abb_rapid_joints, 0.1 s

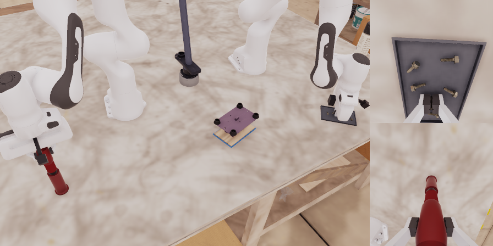R joints -17 -4 -35 143 -3 40 -49, 347 -723 965, 0 0 -100, 0 -100 0, 37. L joints 1 29 -9 136 15 16 26, 545 455 776, 0 1 -100, 74 -67 0, 3. Camera 1107 -635 1705, -63 34 -70, 48 88 0
T_ROB_R: MoveAbsJ [-17.1,-3.8,-34.9,143.2,-2.9,39.9,-49.5], vmax, fine, tool0;
T_ROB_R: g_MoveTo 37.2;
T_ROB_L: MoveAbsJ [0.5,29.2,-9.1,135.7,15.0,15.6,26.2], vmax, fine, tool0;
T_ROB_L: g_MoveTo 2.6;

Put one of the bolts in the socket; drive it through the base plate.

T_ROB_R: MoveAbsJ [-17.3,-5.2,-34.8,142.7,-3.9,41.6,-48.8], vmax, fine, tool0;
T_ROB_R: g_MoveTo 27.2;
T_ROB_L: MoveAbsJ [1.2,27.6,-9.8,136.2,14.4,16.7,26.6], vmax, fine, tool0;
T_ROB_L: g_MoveTo 0.0;
